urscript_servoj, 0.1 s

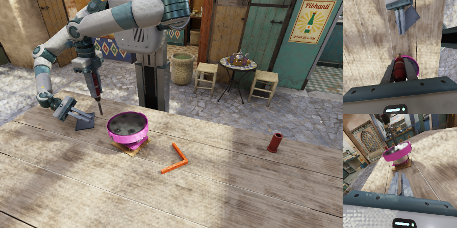R joints 42 47 -76 90 -35 45 -72, 518 -86 77, -4 96 -28, 85 -11 -51, 10. L joints 106 20 -107 107 -79 74 -4, 545 33 276, -1 0 -100, -100 -5 1, 30. Torso joints 761. Base. Camera 1125 577 698, -76 -26 -59, -33 94 2
servoj([0.7376, 0.8223, -1.3197, 1.5749, -0.6102, 0.7812, -1.2563]) # right
rq_move(234) # right
servoj([1.8486, 0.3456, -1.8735, 1.8635, -1.3703, 1.2958, -0.0746]) # left
rq_move(196) # left
set_torso([0.761])
set_base([0.000, 0.000, 0.0000])

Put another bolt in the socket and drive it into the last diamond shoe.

servoj([0.8888, 0.8861, -1.5244, 1.6695, -0.6333, 0.6927, -0.8487]) # right
rq_move(240) # right
servoj([1.8802, 0.4529, -1.9088, 1.8606, -1.3491, 1.3067, 0.1541]) # left
rq_move(216) # left
set_base([0.000, 0.000, -0.0004])
